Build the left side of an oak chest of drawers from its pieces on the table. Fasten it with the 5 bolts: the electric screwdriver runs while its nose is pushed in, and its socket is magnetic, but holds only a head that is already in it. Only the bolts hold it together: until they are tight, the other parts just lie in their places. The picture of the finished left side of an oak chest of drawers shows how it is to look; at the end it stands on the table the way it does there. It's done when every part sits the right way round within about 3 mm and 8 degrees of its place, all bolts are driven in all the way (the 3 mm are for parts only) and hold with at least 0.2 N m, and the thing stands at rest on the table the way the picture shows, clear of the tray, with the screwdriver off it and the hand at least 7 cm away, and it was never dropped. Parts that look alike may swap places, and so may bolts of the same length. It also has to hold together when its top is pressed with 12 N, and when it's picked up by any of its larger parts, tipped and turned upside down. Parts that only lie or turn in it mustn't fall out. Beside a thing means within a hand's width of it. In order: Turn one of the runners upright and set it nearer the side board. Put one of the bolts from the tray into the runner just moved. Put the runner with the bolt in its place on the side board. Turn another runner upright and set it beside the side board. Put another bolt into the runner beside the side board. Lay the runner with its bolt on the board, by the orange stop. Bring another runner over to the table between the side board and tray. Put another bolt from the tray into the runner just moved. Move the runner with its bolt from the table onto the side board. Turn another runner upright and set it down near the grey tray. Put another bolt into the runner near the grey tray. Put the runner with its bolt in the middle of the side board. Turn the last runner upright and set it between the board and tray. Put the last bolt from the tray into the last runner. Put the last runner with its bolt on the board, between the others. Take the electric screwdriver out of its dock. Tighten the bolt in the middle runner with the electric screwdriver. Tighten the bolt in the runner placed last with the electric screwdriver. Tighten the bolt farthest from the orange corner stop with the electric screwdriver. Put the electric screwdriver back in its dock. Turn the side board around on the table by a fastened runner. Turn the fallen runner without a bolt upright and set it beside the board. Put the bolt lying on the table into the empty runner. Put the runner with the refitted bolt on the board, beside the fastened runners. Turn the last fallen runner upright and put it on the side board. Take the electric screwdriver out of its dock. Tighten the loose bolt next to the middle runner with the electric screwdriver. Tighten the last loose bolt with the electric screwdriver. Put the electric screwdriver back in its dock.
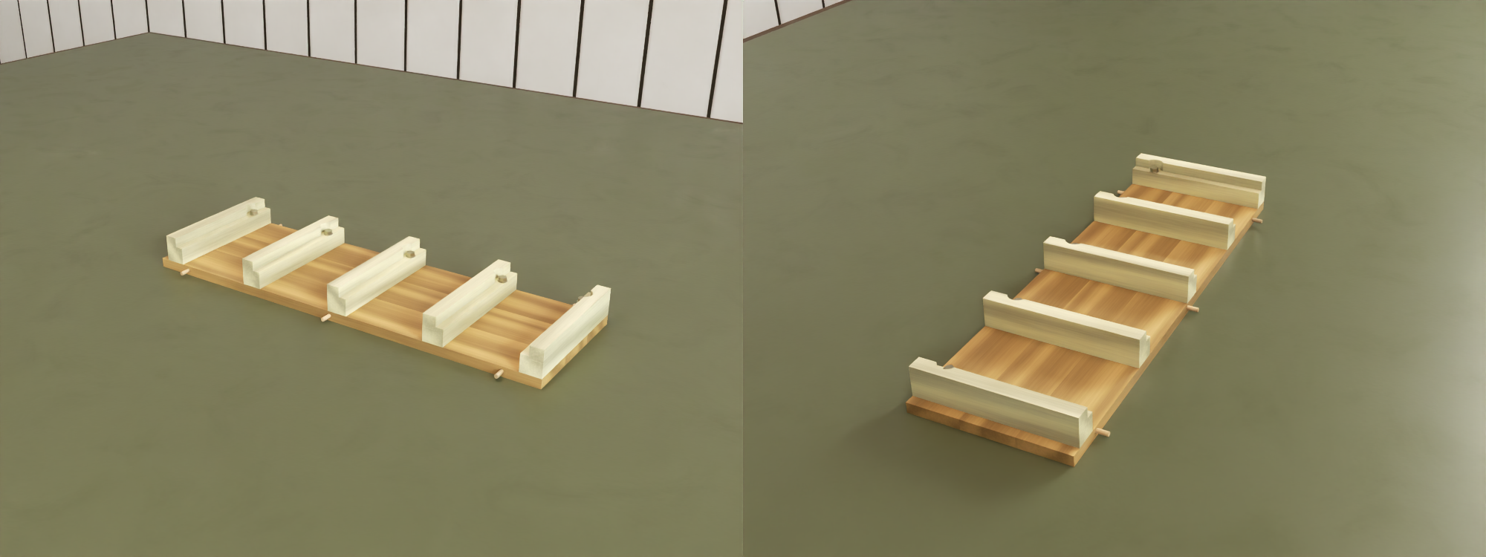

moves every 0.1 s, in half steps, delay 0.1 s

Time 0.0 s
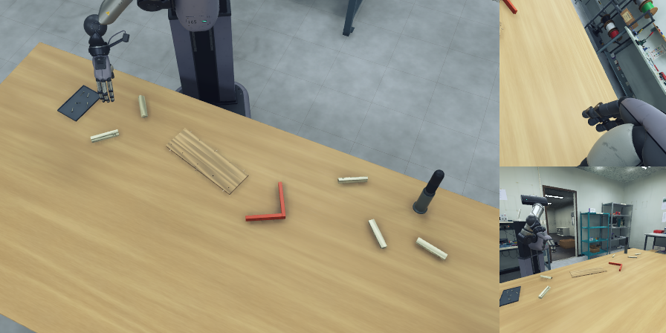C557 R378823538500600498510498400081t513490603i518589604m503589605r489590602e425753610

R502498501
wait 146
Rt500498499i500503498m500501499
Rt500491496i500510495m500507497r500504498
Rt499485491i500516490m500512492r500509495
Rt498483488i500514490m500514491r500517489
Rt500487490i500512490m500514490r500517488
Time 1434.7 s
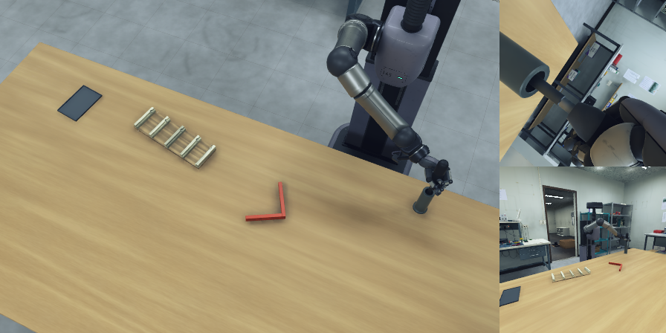C557 R636844448507537407599507510000t511539600i518536603m504529597r491534566e562785524

R500550503
R500536503
R503524502
R503516502
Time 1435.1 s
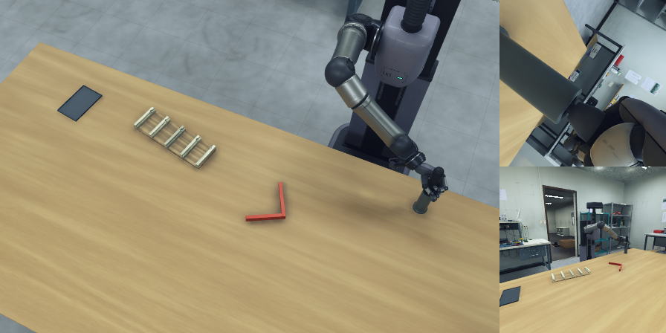C557 R636852449507537407599507510000t511539600i518536603m504529597r491534566e561791523

hold
hold
hold
hold
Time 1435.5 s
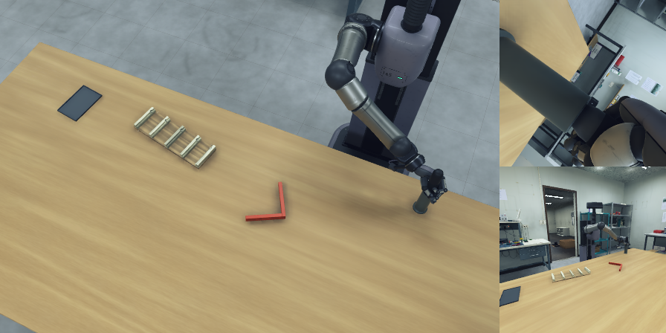C557 R636854448507537407599507510000t511539600i518536603m504529597r491534566e562792522

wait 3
R500500503t502513495i495486491m500499499r500499493
Rt501505500i499499500m500505503r500499495
Rt500486505i503520505m501526510r500501510
Rt499461505i501537505m500546511r498518530
Rt499459504i501542500m498554508r497545536
Rt500463499i498529498m500538500r498553524
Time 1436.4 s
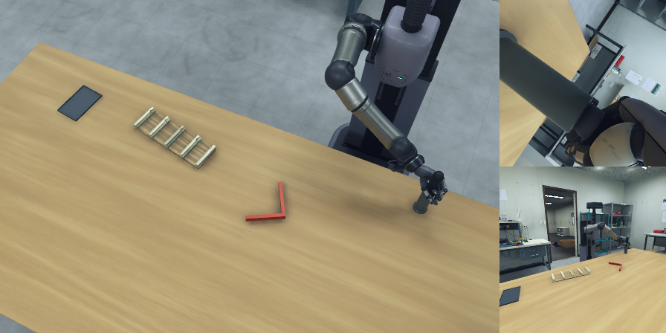C557 R636854449507537407599507510047t511510607i521570608m504569608r489550596e562792522

Ri497517496m500519497r500535507
Rt501489497i497509497m500509498r501514499
Rt501496499r501507499
hold
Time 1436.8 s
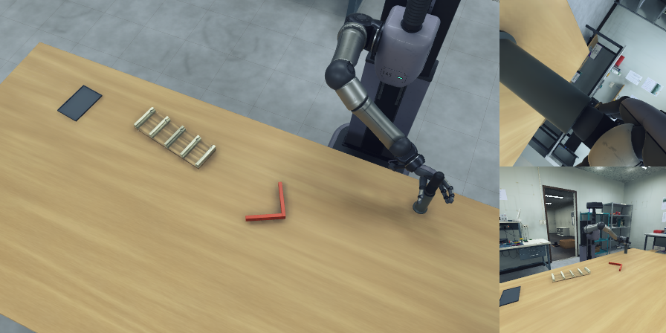C557 R636854449507537407599507510081t512491603i518587605m503589606r489585603e562792522

R500498507i500501500
R498498516
R497498538
R497496560
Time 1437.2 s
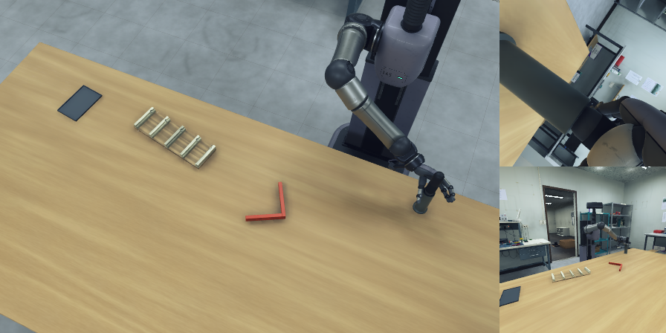C557 R636854450507537407599507510081t513489603i517590604m503590605r490590603e561791523

R495494584e484464518
R496488599
R493480602
R497470595e487450528
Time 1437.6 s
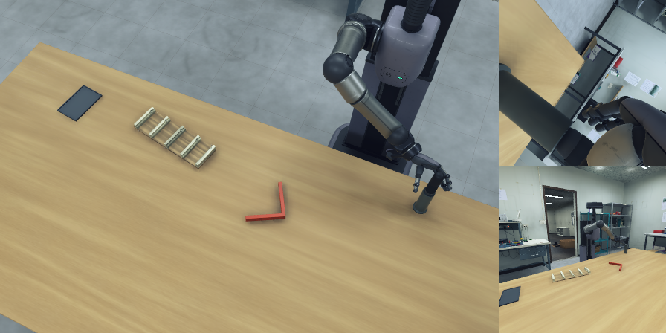C557 R635853463507537407599507510081t513489603i517589604m503590605r490590603e559784526

R497472568
R498482539
hold
hold
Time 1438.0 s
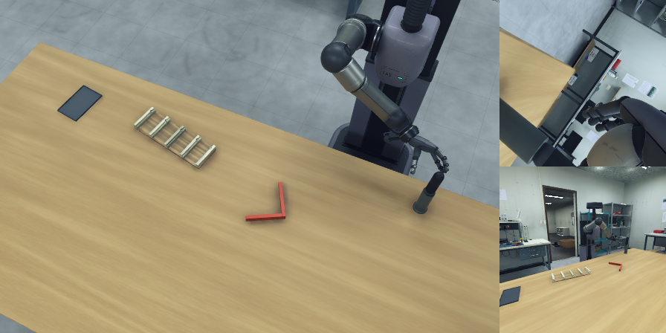C557 R634849474507537407599507510081t513489603i517589604m503590605r490590603e557780529

hold
hold
hold
hold
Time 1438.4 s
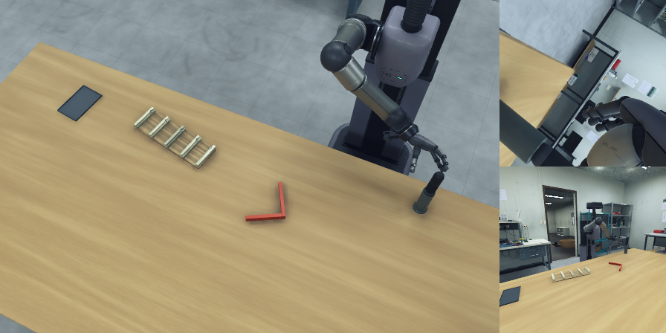C557 R634849474507537407599507510081t513489603i517589604m503590605r490590603e557780529

hold
hold
hold
hold
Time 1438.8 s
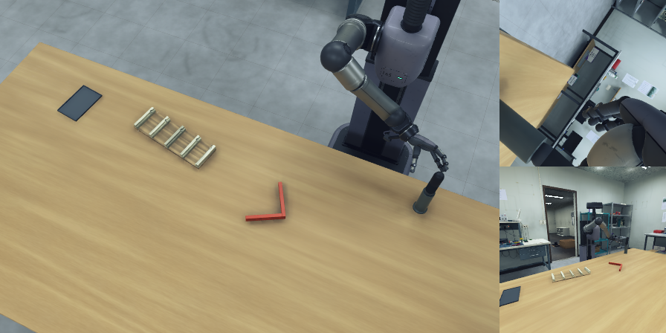C557 R634849474507537407599507510081t513489603i517589604m503590605r490590603e557780529

done
